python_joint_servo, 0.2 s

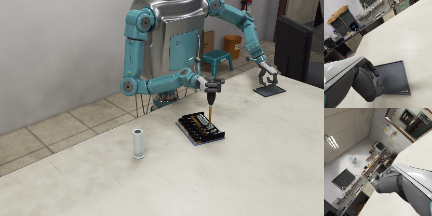R joints 12 18 -24 118 -52 -42 153, 570 -182 223, 86 50 8, 50 -87 3, 0, tips 36 63 103, 19 34 72, 6 34 71. L joints 21 69 -42 121 20 -55 81, 453 330 19, 8 -16 -98, -95 -30 -4, 3, tips 18 -34 107, 18 -60 108, 6 -43 74. Torso joints 261. Base. Camera 1350 -1232 823, -65 58 -48, 67 75 0
right.servo_j([0.213, 0.313, -0.425, 2.067, -0.910, -0.733, 2.664])
right.gripper.move(0.000)
right.move_thumb(0.036, 0.063, 0.103)
right.move_index(0.019, 0.034, 0.072)
right.move_middle(0.006, 0.034, 0.071)
left.servo_j([0.371, 1.208, -0.739, 2.116, 0.342, -0.961, 1.414])
left.gripper.move(0.003)
left.move_thumb(0.018, -0.034, 0.107)
left.move_index(0.018, -0.060, 0.108)
left.move_middle(0.006, -0.043, 0.074)
torso.move(0.261)
base.move(0.000, 0.000, 0.000)

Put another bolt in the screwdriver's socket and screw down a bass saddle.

right.servo_j([0.213, 0.312, -0.425, 2.067, -0.909, -0.734, 2.664])
right.move_thumb(0.034, 0.065, 0.101)
right.move_index(0.022, 0.045, 0.056)
right.move_middle(0.006, 0.045, 0.057)
left.gripper.move(0.002)
left.move_middle(0.006, -0.043, 0.073)
